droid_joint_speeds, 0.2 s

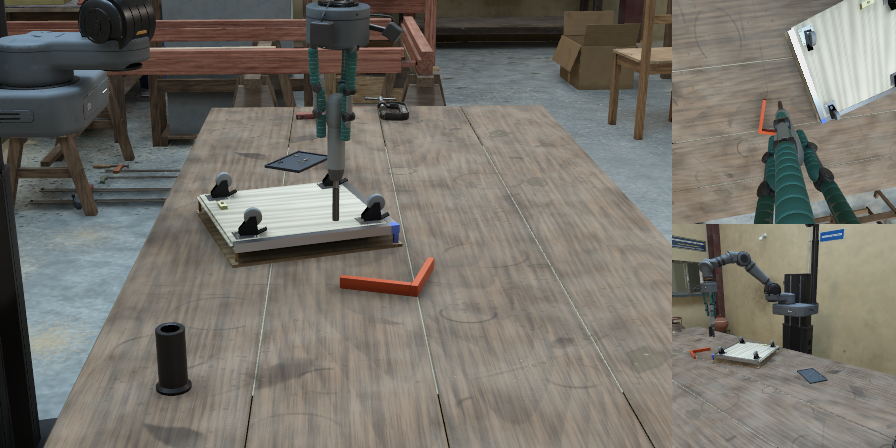R joints 4 23 39 73 -24 83 93, 600 -208 259, -2 2 -100, -59 81 2, 33. Torso joints 787. Base. Camera 589 -1799 649, 1 94 -33, 100 -1 -1

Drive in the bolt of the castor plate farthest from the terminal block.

[-0.16, 0.01, -0.03, 0.04, 0.01, -0.01, 0.31, 0.85, 0.000, 0.000, 0.000, 0.00]
